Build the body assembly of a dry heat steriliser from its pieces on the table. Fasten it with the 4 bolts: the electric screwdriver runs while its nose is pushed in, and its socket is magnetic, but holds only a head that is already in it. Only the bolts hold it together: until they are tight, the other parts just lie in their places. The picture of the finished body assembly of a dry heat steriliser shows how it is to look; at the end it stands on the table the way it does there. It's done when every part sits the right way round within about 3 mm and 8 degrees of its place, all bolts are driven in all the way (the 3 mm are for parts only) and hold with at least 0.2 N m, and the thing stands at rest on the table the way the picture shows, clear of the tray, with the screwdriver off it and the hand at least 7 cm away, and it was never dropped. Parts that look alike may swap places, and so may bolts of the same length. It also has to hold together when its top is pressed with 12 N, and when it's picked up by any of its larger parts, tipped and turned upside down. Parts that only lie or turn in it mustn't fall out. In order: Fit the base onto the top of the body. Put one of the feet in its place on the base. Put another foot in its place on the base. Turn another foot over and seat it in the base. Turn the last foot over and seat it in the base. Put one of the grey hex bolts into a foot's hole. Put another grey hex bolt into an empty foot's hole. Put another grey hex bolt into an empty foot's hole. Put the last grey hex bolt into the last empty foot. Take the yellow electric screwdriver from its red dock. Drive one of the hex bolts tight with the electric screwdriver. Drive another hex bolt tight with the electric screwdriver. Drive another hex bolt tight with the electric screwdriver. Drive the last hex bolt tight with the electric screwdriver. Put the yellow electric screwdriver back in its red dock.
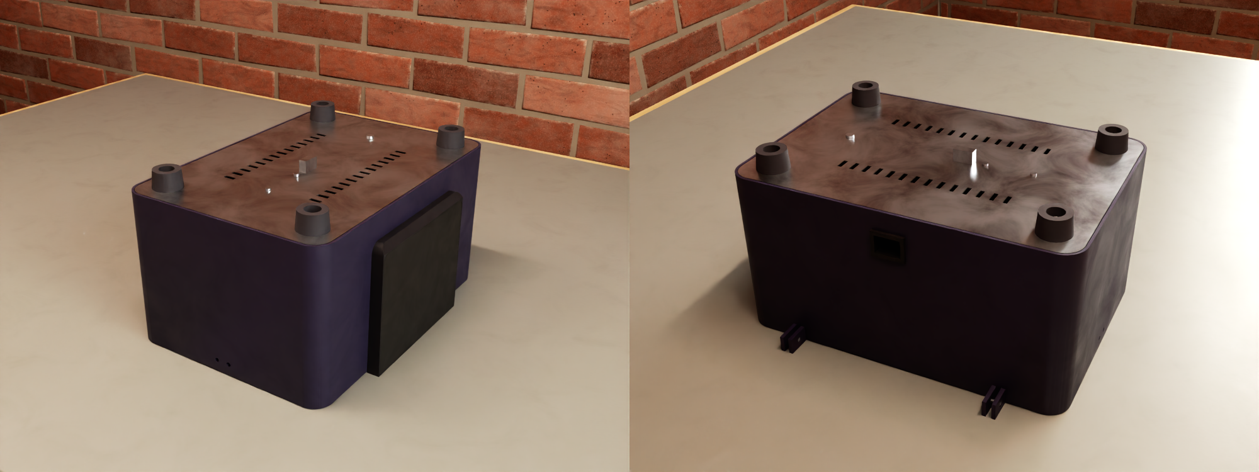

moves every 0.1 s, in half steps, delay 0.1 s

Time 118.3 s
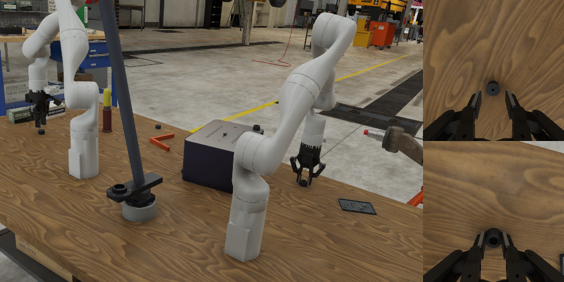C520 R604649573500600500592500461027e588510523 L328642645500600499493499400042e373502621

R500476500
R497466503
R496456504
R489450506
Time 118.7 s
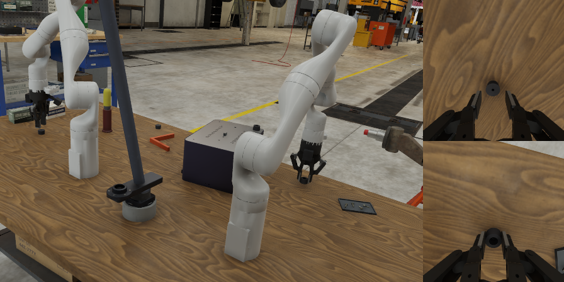C520 R604644573500600500592500461027e586507520 L328642645500600499493499400042e373502621

R478444515
R462442525
R447442533
R436440539
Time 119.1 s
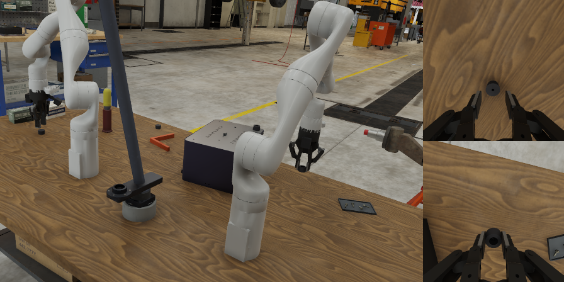C520 R598633576500600500592500461027e579501518 L328642645500600499493499400042e373502621

R433438542
R432436541
R432436541
R429438541
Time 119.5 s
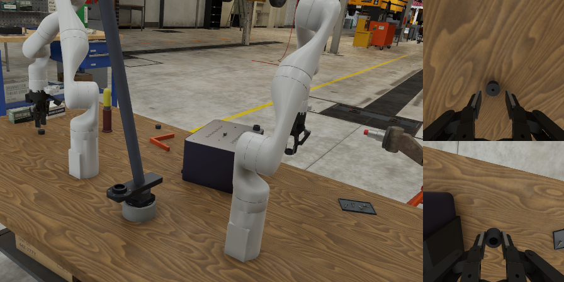C520 R584619585500600500592500461027e570497519 L328642645500600499493499400042e373502621

R432440541
R433442542
R429448544
R422456549
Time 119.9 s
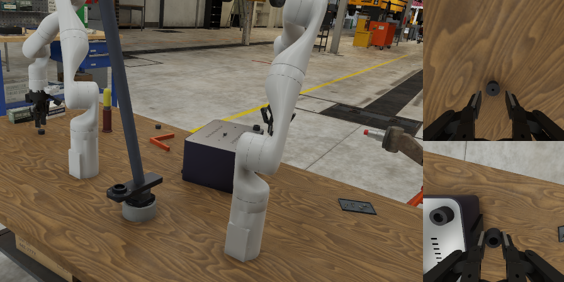C520 R570606594500600500592500461027e562497522 L328642645500600499493499400042e373502621

R418472550
R414486552
R411496552
R408496555
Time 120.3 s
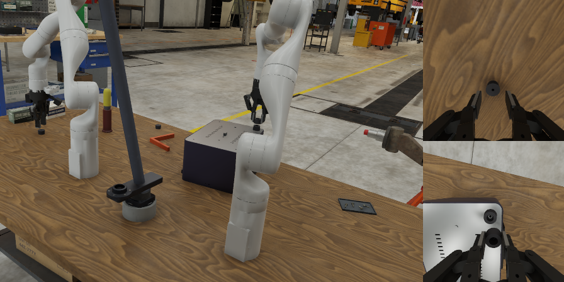C520 R552601605500600500592500461027e553501530 L328642645500600499493499400042e373502622

R408498555
R408498555
R414500552
R422504546
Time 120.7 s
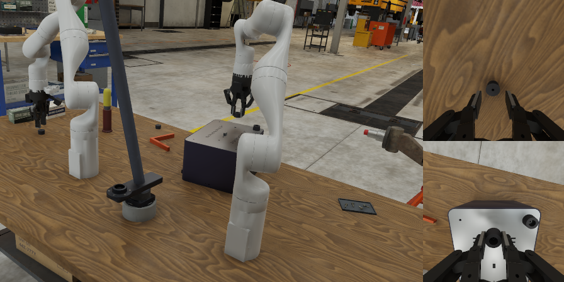C520 R533600617500600500592500461027e543509541 L328642645500600499493499400042e373502621

R438514536
R458522527
R478528515
R489526509
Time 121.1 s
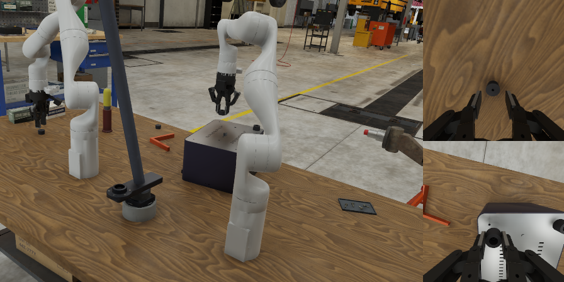C520 R522603624500600500592500461027e537516547 L328642645500600499493499400042e373502621

R497522503
R500514500
hold
hold
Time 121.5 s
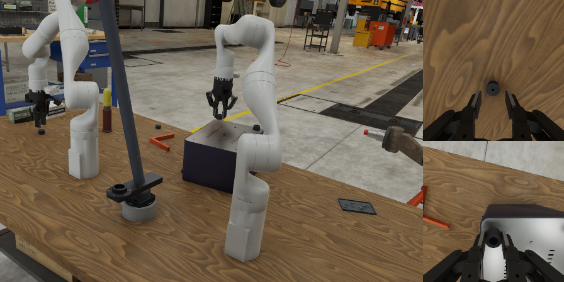C520 R521607624500600500592500461027e537517548 L328642645500600499493499400042e373502621

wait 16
R500502500
R501504501
R503506500
R501510499
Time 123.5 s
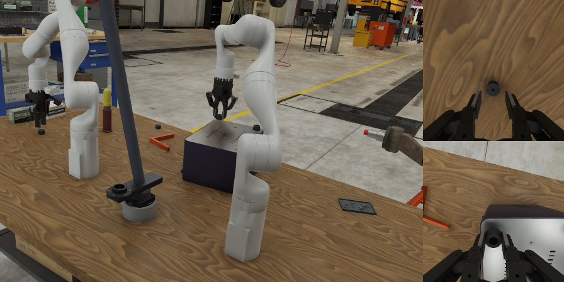C520 R521608624500600500592500461027e537517548 L328642645500600499493499400042e373502621

R500512500
R500512500
R500508500
R500506500
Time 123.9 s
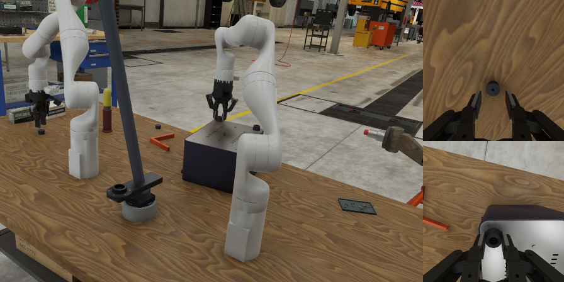C520 R521610624500600500592500461027e537517548 L328642645500600499493499400042e373502621

R501502501500500500515
hold
hold
hold
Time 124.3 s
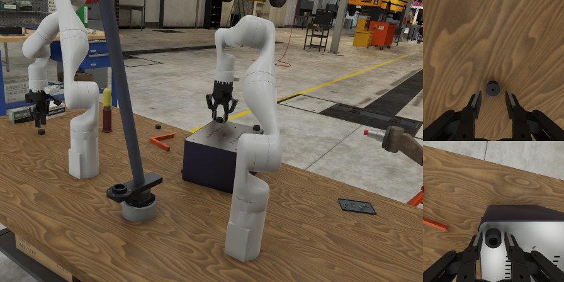C520 R521610624500600500592500461042e537517548 L328642645500600499493499400042e373502621

hold
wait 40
L500504500
L500508503
L500516500
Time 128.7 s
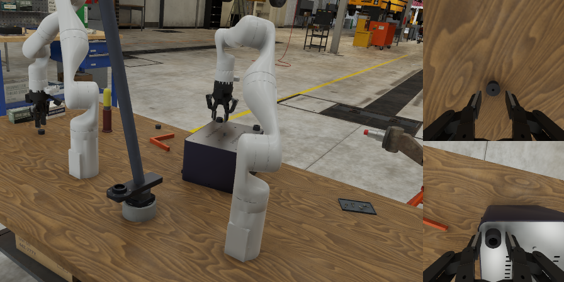C520 R521610624500600500592500461042e537517548 L328642645500600499493499400042e372502622

L499520501
L499524499e479510503
L501522501
L499514499
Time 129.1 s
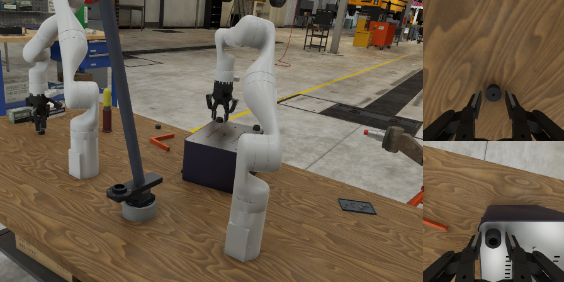C520 R521610624500600500592500461042e537517548 L328647645500600499493499400042e369504623

L500508500
hold
L501502501
hold
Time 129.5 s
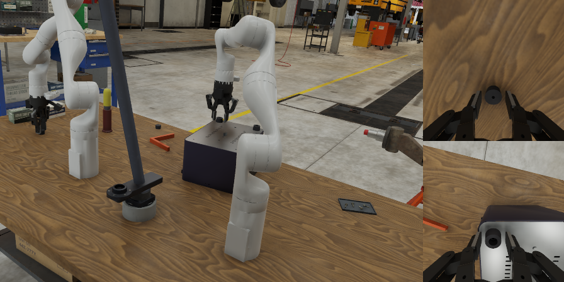C520 R521610624500600500592500461042e537517548 L328648645500600499493499400042e369505623

L501500501500500500473
L500500500
hold
hold
hold
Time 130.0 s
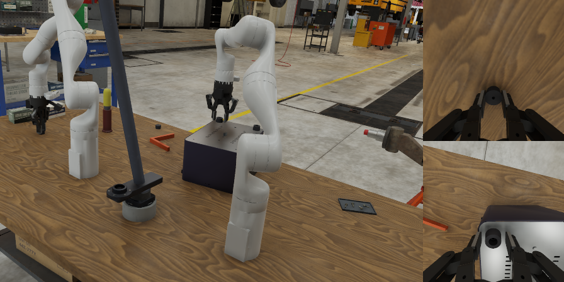C520 R521610624500600500592500461042e537517548 L328648645500600499493499400028e369505623

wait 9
R499496499 L500496500
R499490499 L500490500
R500480500 L499480501
R500472500 L501472501
R500462500503500503500 L507462498500500497500
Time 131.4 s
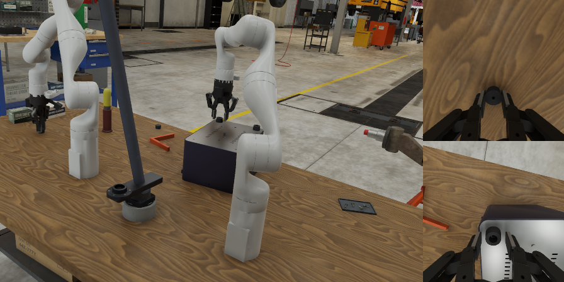C520 R521608624500600500592500461042e537517548 L328645645500600499493499400028e370503622

R500456497503500505500 L517454496498502496500
R504454493508502509500e530468473 L535452491494504492500
R505462486511502515500 L559452488491504489500
R507464483514504523500 L578456484489506485500
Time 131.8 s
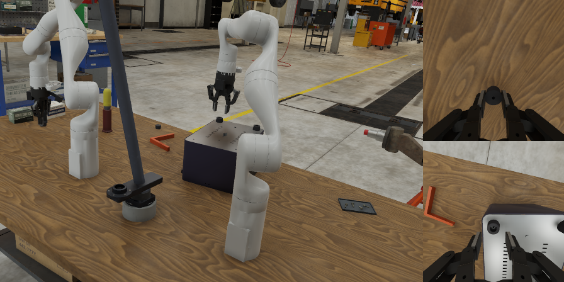C520 R521599623495600504592506460042e542510541 L333636644504600497491497400028e376497617

R509468478516504527500 L592460483488508481500
R511470475519504530500 L599462478486508480500
R508470473519504533500 L601460477486508477500
R513470474521506534500 L601460477486508477500e528486487
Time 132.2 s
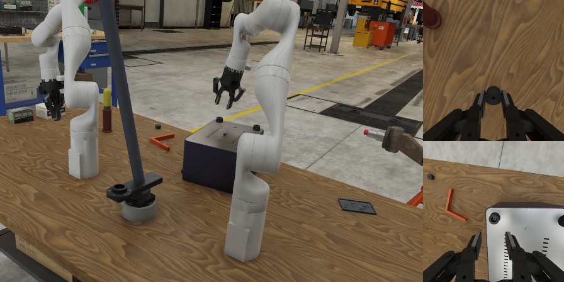C520 R523592619477596517587528460042e555499527 L352627640516598488485491402028e382493612

R510468474521506534500 L598462480487508478500
R510466474519504533500 L601462483487508478500
R511468475518504534500 L599460481489508477500
R514470475519504536500 L602460481489508477500
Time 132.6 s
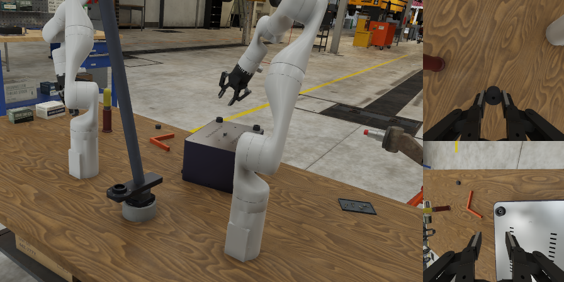C520 R525586613457585531577552463042e568493512 L373618635530593478478485404028e387490609

R514470475519504536500 L604460480489508477500
R513468474518504534500 L604460480489506477500
R514468472518504534500 L604462480490506475500
R514470475519502536500 L602462478490506475500e517498499
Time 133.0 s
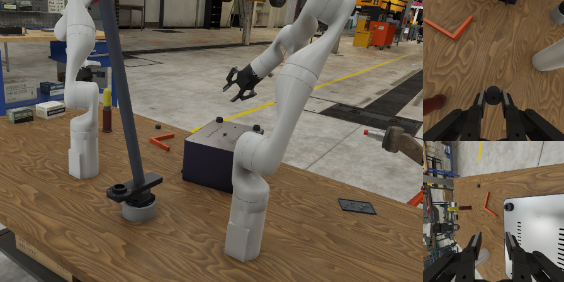C520 R528579608440568543561573469042e582493500 L394610631542585469470481406028e391488606

R516468476519502536500 L603464477490508475500
R514468475516502536500 L602462478490506475500
R511468475516502536500 L602460478490506475500
R513470474518502537500 L602458478490504475500
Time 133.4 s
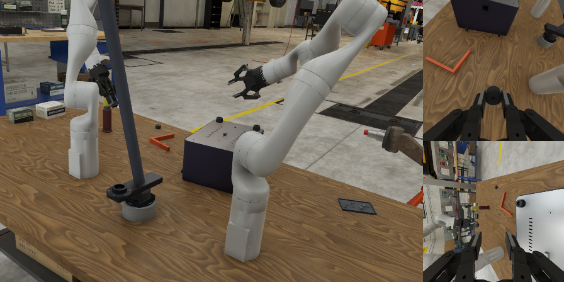C520 R530573602428546552541588478042e599501490 L416602626554574461462480410028e394487605

R515468474518500537500 L602460481490504475500
R515466474518500537500e600590466 L601460483491504474500
R511466475518500534500 L600460484491504474500
R507470480516500530500 L601460483493504475500
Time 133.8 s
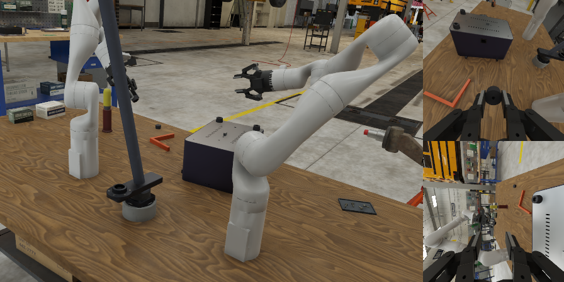C520 R533566597420520557518598490042e618517483 L437593621564561454455481413028e397487606

R501474487513500528500 L604460480493504475500
R494482495508500521500 L604460480493504475500
R489488501505500512500 L602458481490502475500
R488494505503500505500 L602458481490502475500e526508515
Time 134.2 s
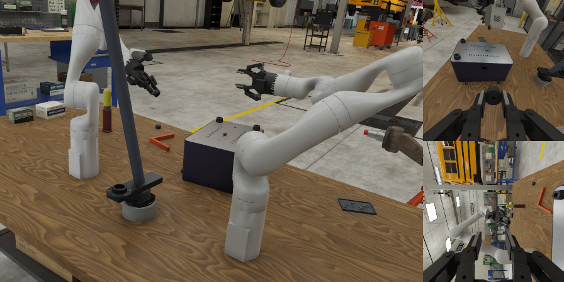C520 R533561595419502558502600498042e627529482 L458585617572547448449485415028e401488607

R489500506 L604460480493502475500
R493500505501500501500 L604460480494500473500
L598458480493500475500
L595456480491500474500
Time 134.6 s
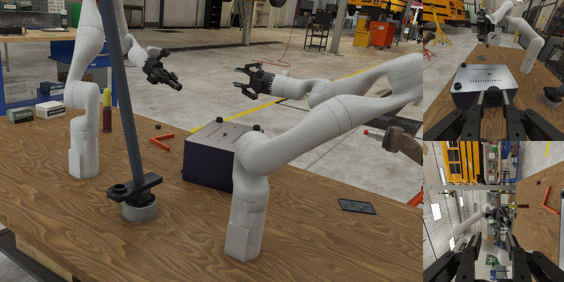C520 R531561596418500558500600499042e627531483 L480576612577531444445489417028e407490610

L595456480491500474500
L598458480493500475500
L599460481493498475500
L595464480494498476500
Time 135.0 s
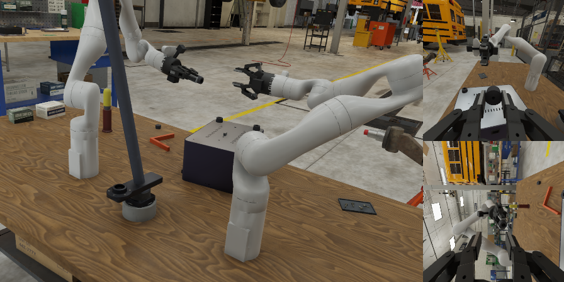C520 R531561596418500558500600500042e627531483 L500566608580514442442494419028e413493615

L585470482494498479500
L571480483496498486500
L554488487498498490500
L535496491
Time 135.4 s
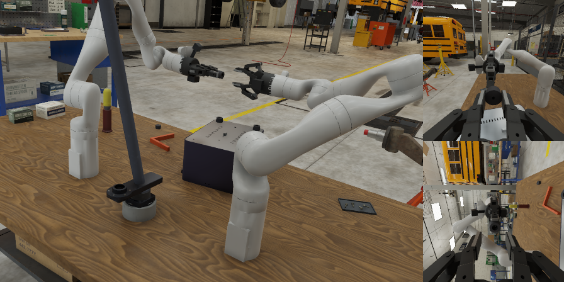C520 R531561596418500558500600500042e627531483 L516561603581501441441499419028e419496618

L518500495
L508502497500498500500
hold
hold
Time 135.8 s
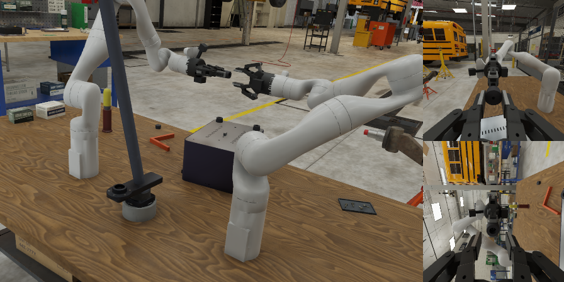C520 R531561596418500558500600500042e627531483 L520560602581500442442499419028e421496618

hold
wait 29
R499500501
R495500503
R489500506
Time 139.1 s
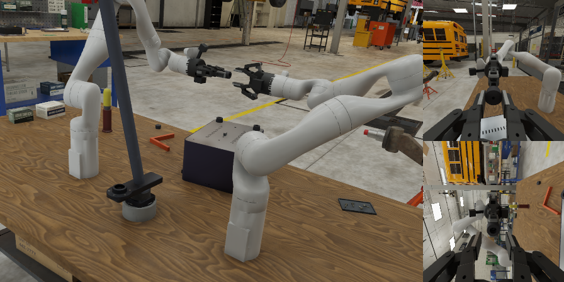C520 R530561596418500558500600500042e627531484 L520560602582500442442499418028e420496618

R485500511
R484500512
R481498512
R481500512
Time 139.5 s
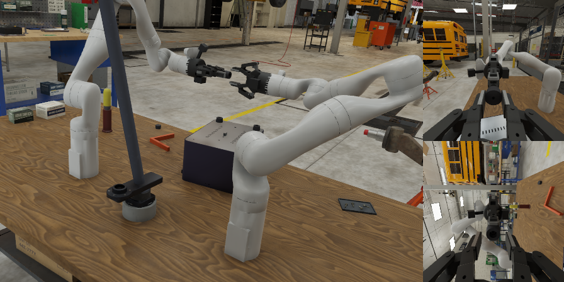C520 R527561598418500558500600500042e627532487 L520560602582500442442499418028e421496618

R485500511
R491500508
R492500503
R496500502
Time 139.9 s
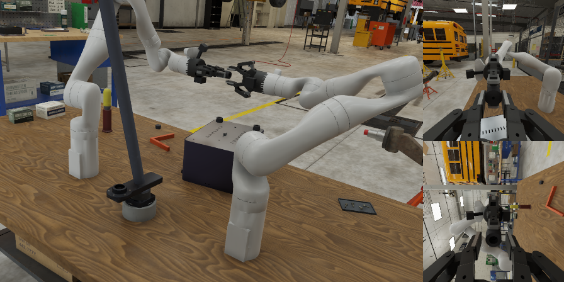C520 R524561600418500558500600500042e627533490 L520560602582500442442499418028e420496618

hold
R500498500500500500473
hold
hold
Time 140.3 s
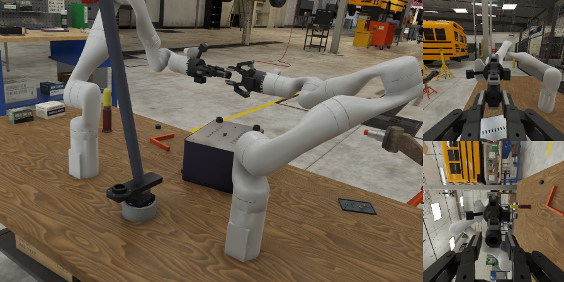C520 R524561600418500558500600499027e627533490 L520560602582500442442499418028e420496618

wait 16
L500500500500500500515
hold
hold
hold
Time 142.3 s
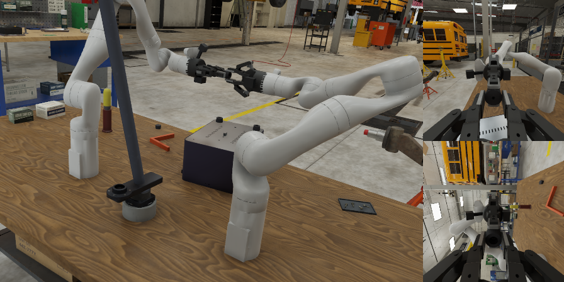C520 R524561600418500558500600500027e627533490 L520560602582500442442499418044e420496618

hold
R503502497 L496500502
R505504494499500499500 L489500506
R506508490494500495500 L480500514
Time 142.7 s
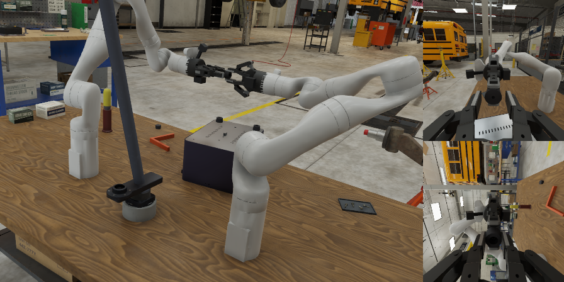C520 R525561600419501558500600499027e627533489 L519560602582500442442499418043e420496618

R499512486491500489500 L471500520
R493518481489500482500 L463502526
R487524475486500477500 L458508535502500504500
R480528474481500473500 L456518544506500508500
